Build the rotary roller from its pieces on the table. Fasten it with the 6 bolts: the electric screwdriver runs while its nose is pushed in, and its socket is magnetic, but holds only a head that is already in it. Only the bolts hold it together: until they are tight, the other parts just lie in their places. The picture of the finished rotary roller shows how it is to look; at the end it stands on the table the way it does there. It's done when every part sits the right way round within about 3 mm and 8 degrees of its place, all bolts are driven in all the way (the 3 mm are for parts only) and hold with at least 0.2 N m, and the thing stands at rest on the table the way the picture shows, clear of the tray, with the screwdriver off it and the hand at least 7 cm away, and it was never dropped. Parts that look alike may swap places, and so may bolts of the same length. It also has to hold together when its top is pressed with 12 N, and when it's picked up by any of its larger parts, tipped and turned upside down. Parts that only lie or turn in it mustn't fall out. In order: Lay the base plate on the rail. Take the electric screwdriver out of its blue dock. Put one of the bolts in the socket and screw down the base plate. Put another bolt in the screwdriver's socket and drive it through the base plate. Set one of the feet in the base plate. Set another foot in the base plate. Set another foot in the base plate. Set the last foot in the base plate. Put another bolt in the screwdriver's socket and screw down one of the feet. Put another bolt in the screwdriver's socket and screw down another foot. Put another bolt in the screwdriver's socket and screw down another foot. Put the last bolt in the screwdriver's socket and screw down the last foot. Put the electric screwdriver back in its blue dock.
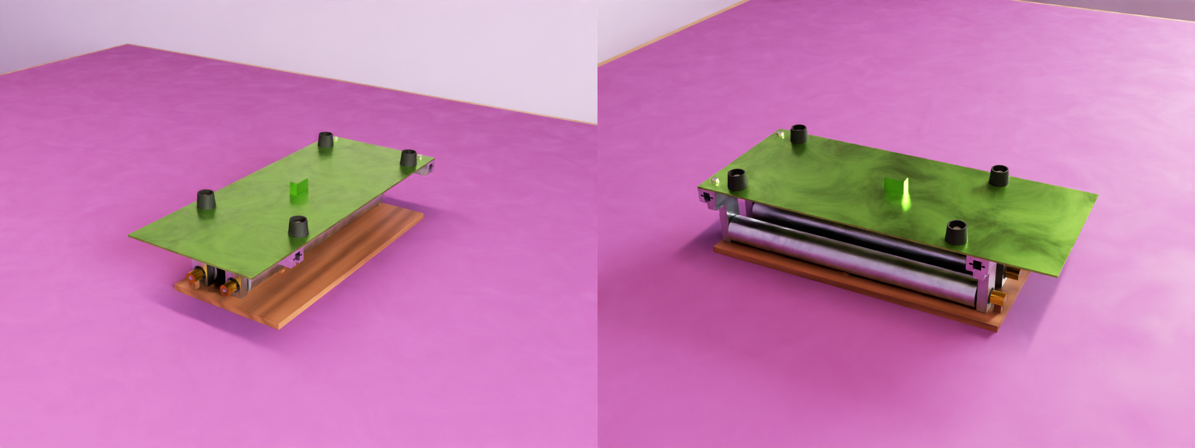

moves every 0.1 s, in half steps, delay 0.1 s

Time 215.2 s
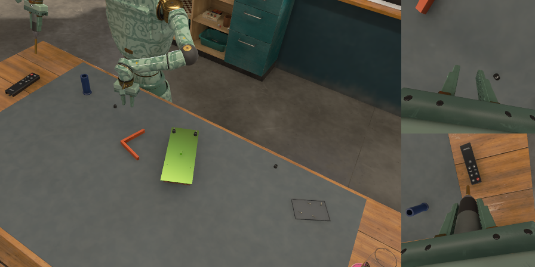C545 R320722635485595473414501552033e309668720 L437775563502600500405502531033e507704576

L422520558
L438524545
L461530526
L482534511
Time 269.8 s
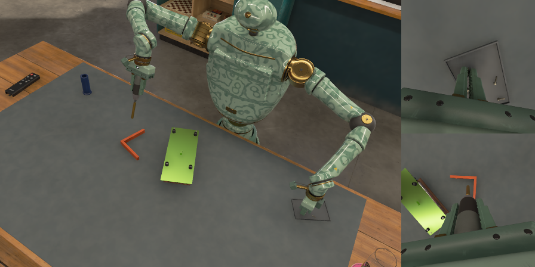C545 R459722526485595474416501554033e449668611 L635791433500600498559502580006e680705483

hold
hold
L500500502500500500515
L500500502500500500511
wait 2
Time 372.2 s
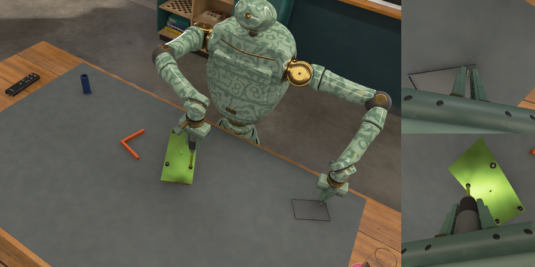C545 R520739470502600500416502554033e483681534 L660787449498600499591501457010e693689496

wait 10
R500500500
hold
R502500498
hold
R500498498
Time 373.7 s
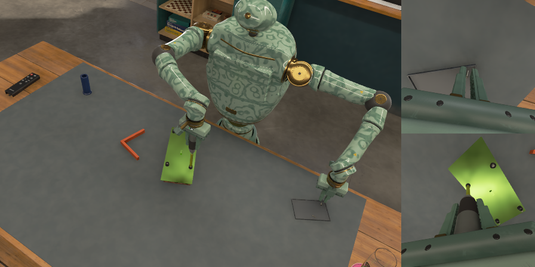C545 R520739470502600501416501554033e484681534 L660787449498600499591501457010e693689496

R500498498
R500498498
R500498498
R501500496
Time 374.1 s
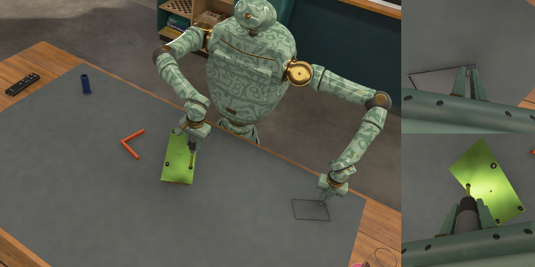C545 R520739469502600501416501554033e484681534 L660787449498600499591501457010e693689496

hold
hold
hold
hold
hold
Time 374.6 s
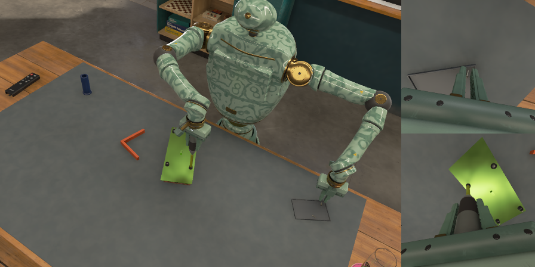C545 R520739469502600501416501554033e485681533 L660787449498600499591501457010e693689496

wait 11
R500504502
R499506506
R499506506
R500506502
hold
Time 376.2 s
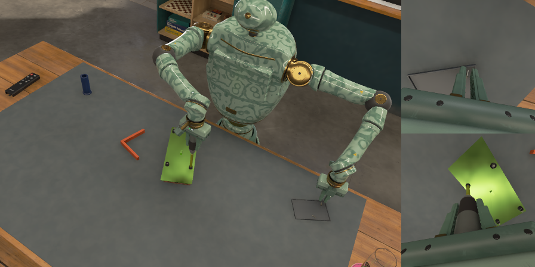C545 R520739469502600501416501554033e484681534 L660787449498600499591501458010e693689496

R500506500
R500508502
hold
hold
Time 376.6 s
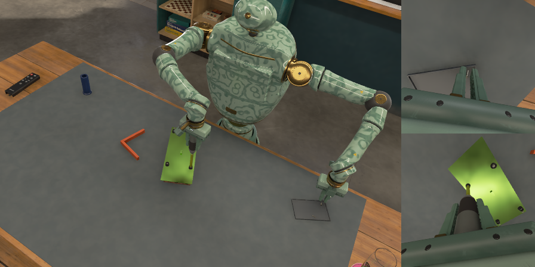C545 R520739469502600501416501554033e484682534 L660787449498600499591501458010e693689496

R500506500
hold
hold
hold
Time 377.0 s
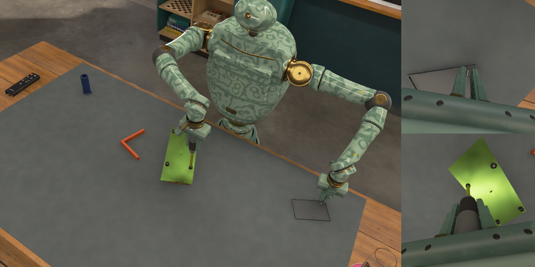C545 R520740469502600501416501554033e484682534 L660787449498600499591501457010e693689496

hold
R500508500
hold
hold
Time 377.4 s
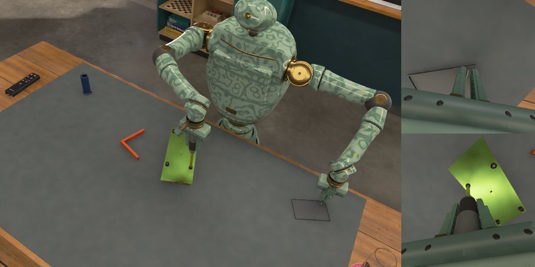C545 R520740469502600501416501554033e484682534 L660787449498600499591501457010e693689496

hold
R500508502
hold
hold
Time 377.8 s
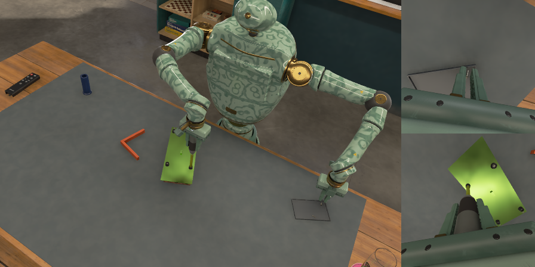C545 R520740469502600501416501554033e484682534 L660787449498600499591501457010e693689496

R500508500
hold
hold
hold
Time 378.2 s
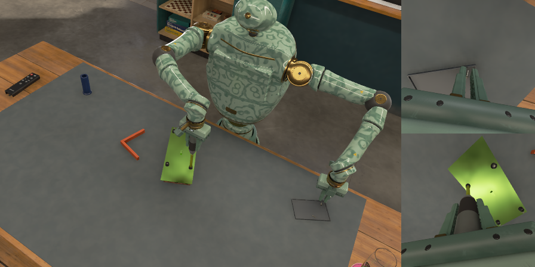C545 R520740469502600501416501554033e484682534 L660787449498600499591501458010e693689496

hold
hold
R500508500
hold
